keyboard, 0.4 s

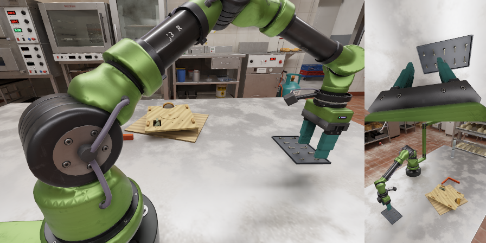R 356 265 392, 0 100 0, 3 0 100, 60. Camera 314, -1 43 90, 100 1 0

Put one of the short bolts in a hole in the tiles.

> d28 f4 w1 q6 x9
